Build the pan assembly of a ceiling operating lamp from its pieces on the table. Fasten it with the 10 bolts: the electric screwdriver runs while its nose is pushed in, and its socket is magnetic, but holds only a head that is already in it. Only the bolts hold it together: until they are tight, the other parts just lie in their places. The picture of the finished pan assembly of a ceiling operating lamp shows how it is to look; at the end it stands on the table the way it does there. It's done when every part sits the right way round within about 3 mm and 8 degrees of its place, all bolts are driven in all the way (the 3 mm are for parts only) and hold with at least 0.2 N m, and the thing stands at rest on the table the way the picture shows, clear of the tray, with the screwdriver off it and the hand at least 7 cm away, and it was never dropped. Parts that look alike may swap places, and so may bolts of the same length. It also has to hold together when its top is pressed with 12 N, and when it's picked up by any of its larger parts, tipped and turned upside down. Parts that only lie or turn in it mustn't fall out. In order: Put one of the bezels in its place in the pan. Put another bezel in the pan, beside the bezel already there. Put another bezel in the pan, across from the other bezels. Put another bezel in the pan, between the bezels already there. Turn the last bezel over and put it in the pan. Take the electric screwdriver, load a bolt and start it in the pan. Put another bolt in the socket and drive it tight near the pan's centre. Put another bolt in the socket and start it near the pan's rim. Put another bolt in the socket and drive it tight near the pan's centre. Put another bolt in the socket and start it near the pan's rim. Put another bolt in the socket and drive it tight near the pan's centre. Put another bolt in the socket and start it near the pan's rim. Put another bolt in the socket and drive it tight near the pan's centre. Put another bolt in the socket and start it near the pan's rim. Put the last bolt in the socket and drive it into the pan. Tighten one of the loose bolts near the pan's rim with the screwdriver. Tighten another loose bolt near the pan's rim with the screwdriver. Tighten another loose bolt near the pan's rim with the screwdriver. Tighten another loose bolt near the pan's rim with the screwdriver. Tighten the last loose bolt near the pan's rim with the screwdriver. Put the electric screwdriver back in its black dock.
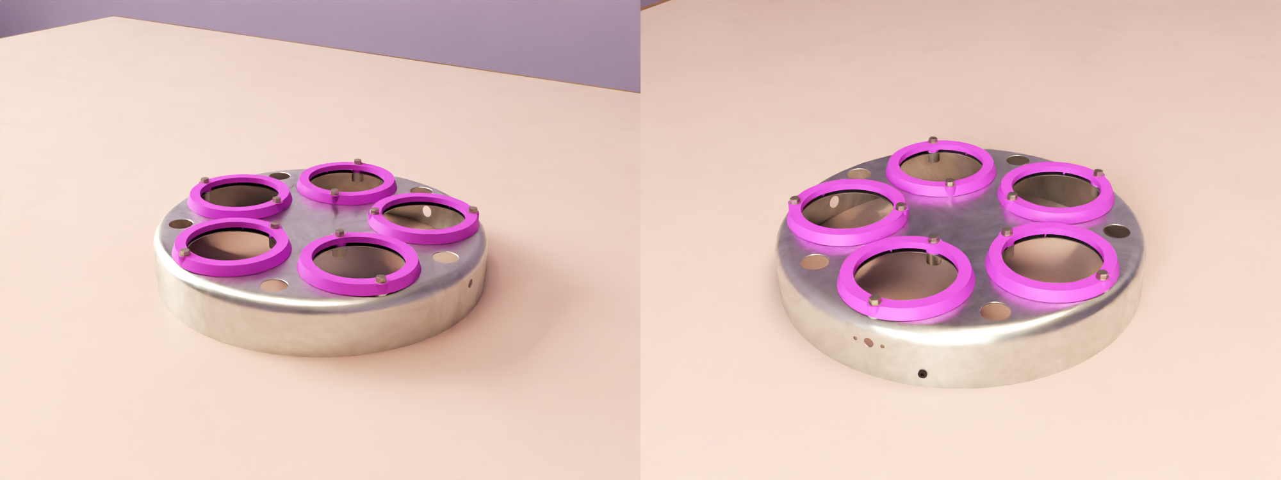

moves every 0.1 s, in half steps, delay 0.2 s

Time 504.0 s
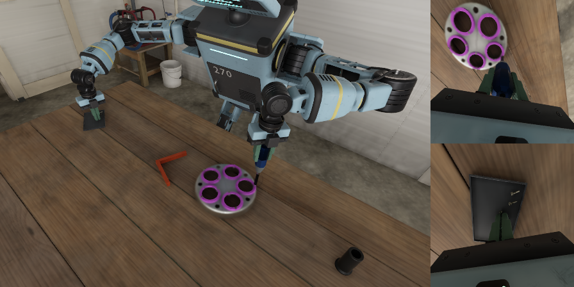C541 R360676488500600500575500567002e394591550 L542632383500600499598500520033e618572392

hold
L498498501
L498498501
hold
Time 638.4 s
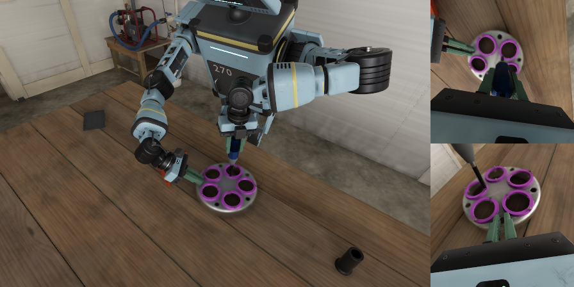C541 R494666387581558493491500400009e446615466 L520634394500600499598501520033e594557387

hold
hold
hold
hold
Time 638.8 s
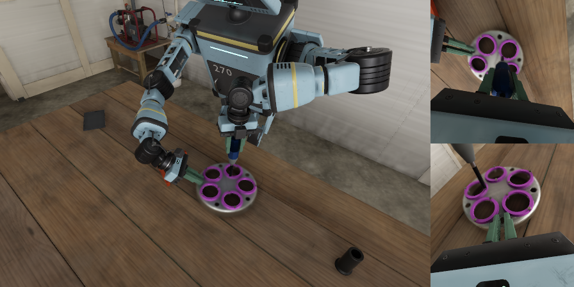C541 R494666387581558493491500400009e446615466 L520634394500600499598501520033e594557387

hold
hold
hold
L501508498
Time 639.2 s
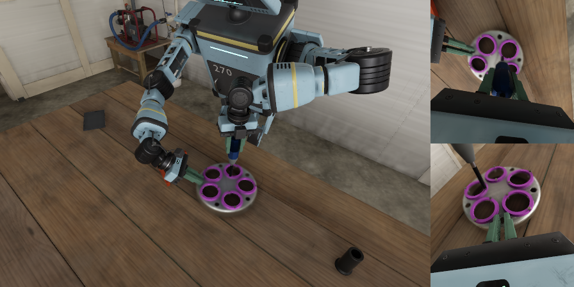C541 R494666387581558493491500400009e446615466 L520634394500600499598501520033e594557387

hold
hold
hold
hold
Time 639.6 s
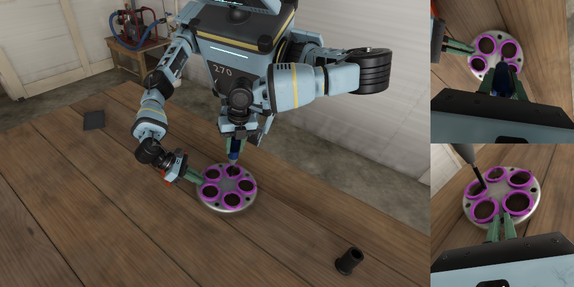C541 R494666387581558493491500400009e446615466 L520634394499600500598501520033e594557387

hold
L500506500
hold
hold
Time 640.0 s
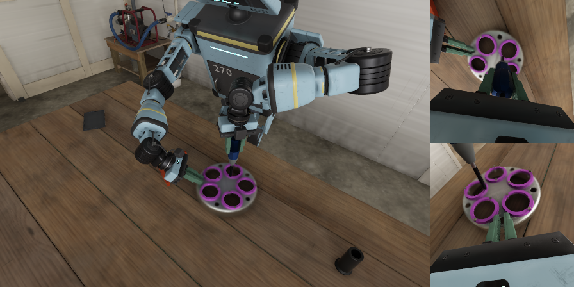C541 R494666387581558493491500400009e446615466 L520634394499600500598501520033e594557387

hold
hold
L500508500
hold
